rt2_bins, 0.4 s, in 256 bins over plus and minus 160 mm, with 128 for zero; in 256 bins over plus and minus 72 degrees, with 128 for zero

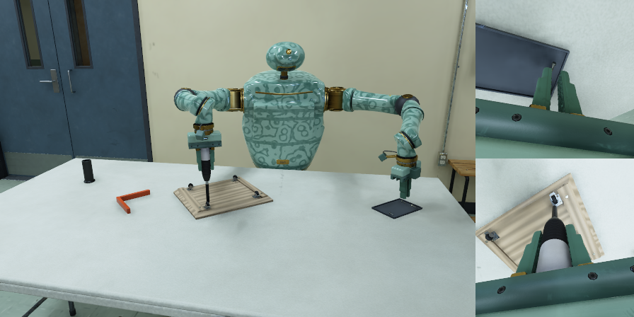R 643 -282 169, 0 1 -100, 27 -96 -1, 31. L 553 429 38, -6 10 -99, -62 78 11, 11. Base. Camera 1825 -62 578, -95 -9 -30, -9 100 -2

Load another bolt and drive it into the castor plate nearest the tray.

0 128 128 126 128 128 128 253 128 128 128 128 128 128 230 128 128 128
